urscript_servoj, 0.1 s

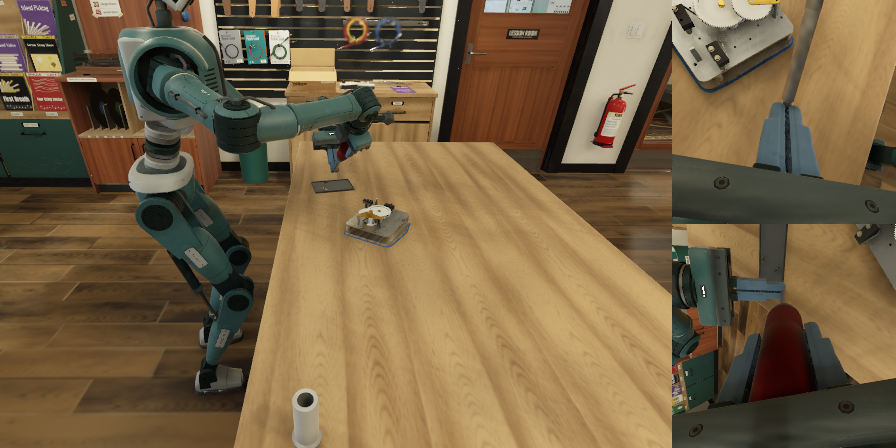R joints 71 64 -71 90 -57 74 2, 477 -246 258, 0 70 -71, 30 -68 -67, 36. L joints 40 -2 -41 79 54 -82 137, 475 -119 145, 0 -64 -77, -100 0 0, 2. Torso joints 428. Base. Camera 204 -1240 605, 21 84 -50, 97 -23 1
servoj([1.2389, 1.1207, -1.2399, 1.5769, -0.9878, 1.2943, 0.0346]) # right
rq_move(172) # right
servoj([0.7032, -0.0301, -0.7122, 1.3852, 0.9339, -1.4289, 2.3904]) # left
rq_move(251) # left
set_torso([0.428])
set_base([0.000, 0.000, 0.0000])

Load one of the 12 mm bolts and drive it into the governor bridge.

servoj([1.2381, 1.1214, -1.2387, 1.5777, -0.9842, 1.2947, 0.0335]) # right
rq_move(254) # right
servoj([0.7113, -0.0404, -0.7142, 1.3849, 0.9307, -1.4335, 2.4016]) # left
rq_move(255) # left
